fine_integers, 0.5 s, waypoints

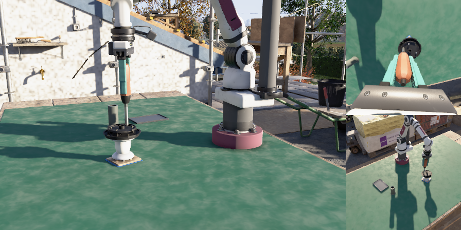R 385 13 211, -1 -2 -100, 47 88 -2, 29. Camera 615 1044 391, -33 -91 -24, -94 34 -1
38508,1334,21121,-7574,-30471,348,2863

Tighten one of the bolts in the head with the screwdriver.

38562,1403,20839,-7582,-30481,356,0
